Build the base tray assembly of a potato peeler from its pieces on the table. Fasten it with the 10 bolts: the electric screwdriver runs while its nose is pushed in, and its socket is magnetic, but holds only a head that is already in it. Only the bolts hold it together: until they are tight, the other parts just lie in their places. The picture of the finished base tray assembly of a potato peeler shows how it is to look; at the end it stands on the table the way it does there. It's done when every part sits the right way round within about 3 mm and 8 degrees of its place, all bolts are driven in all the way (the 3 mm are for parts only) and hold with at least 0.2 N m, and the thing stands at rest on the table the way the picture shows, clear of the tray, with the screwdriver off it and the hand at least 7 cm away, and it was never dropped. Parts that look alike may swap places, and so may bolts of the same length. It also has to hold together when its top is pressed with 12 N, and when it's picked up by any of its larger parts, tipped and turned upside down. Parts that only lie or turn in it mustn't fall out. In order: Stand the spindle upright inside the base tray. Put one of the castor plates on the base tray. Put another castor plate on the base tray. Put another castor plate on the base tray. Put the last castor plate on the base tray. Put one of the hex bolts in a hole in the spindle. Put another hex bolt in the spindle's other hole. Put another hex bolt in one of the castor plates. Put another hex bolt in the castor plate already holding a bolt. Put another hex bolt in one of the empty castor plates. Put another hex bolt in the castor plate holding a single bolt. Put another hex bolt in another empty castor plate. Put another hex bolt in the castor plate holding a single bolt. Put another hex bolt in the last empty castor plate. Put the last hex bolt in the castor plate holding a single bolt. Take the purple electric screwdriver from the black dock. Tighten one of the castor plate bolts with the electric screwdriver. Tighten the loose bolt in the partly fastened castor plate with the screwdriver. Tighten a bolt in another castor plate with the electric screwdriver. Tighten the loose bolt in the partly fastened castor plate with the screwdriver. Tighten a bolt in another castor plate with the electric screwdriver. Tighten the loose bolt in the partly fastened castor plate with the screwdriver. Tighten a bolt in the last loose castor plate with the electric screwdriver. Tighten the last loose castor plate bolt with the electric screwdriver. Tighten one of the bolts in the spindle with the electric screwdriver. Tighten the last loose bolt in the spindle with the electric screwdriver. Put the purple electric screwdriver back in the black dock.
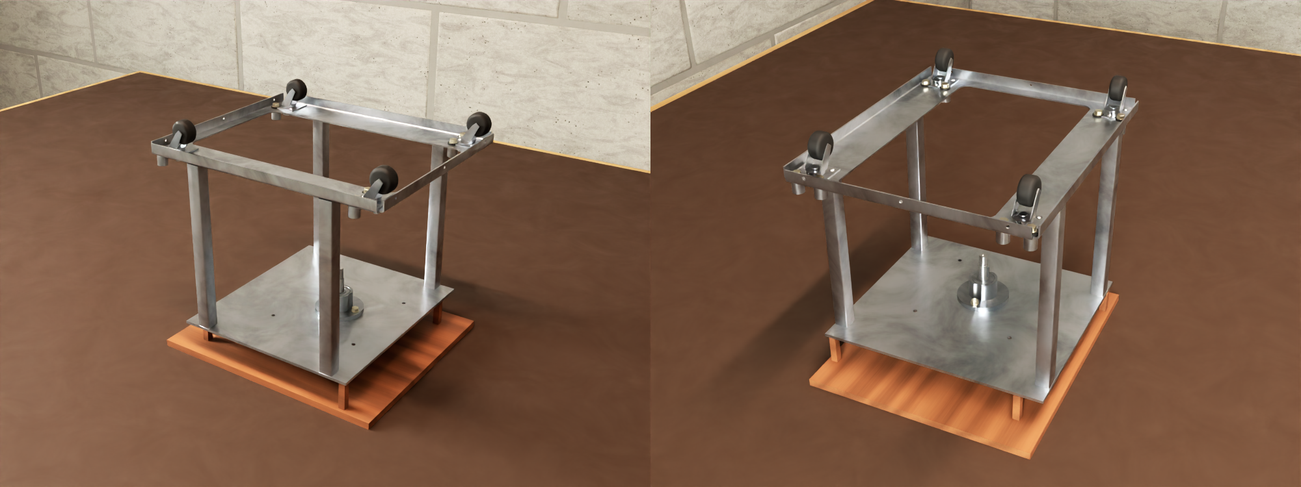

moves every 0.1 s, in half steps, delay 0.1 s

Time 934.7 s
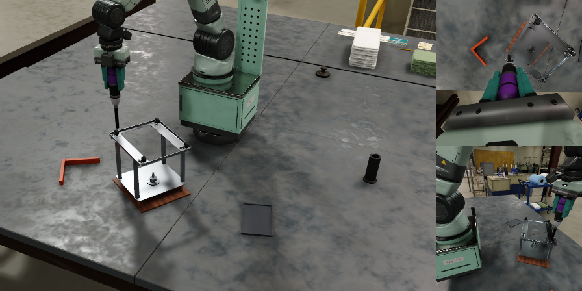C532 R426671605500600500598500481033e477580660

R500508500
R500506500
R500504500
R500504500
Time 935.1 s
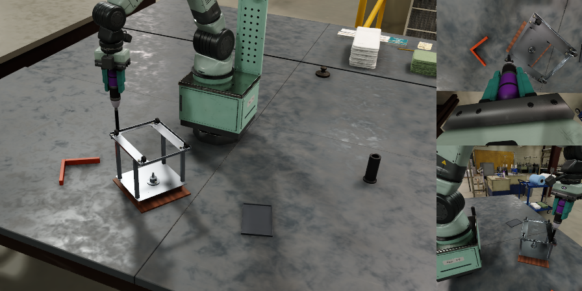C532 R427673605500600500598500481033e476580660

R500502500
R500500500
R500500500
hold
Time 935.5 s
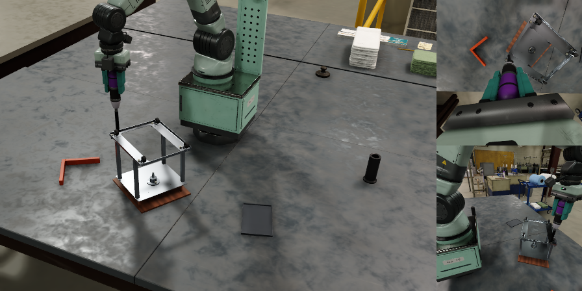C532 R426674605500600500598500481033e476580659

R500500500
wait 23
R500500500
R500504500
R500508500
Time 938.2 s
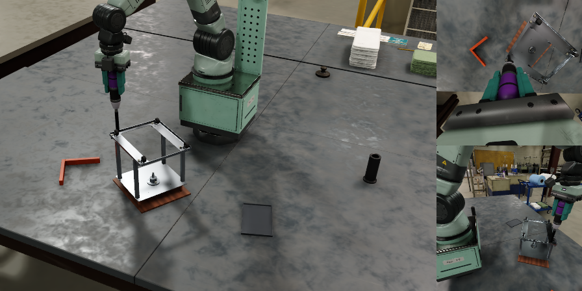C532 R426674605500600500598500481033e476580659

R500508500
R500508500
hold
hold
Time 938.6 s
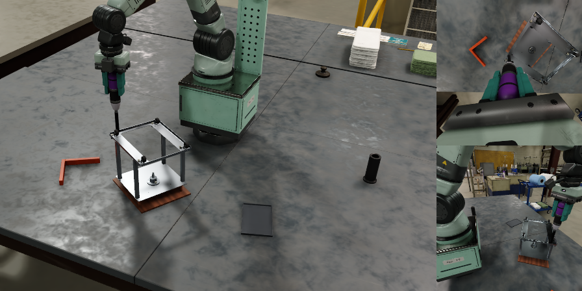C532 R426675605500600500598500481033e476581659

R500506500
hold
hold
hold
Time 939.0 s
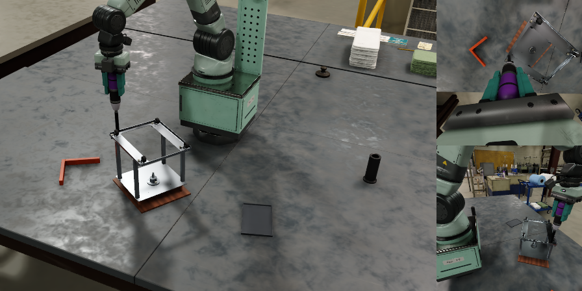C532 R426676605500600500598500481033e476581659

hold
hold
hold
hold
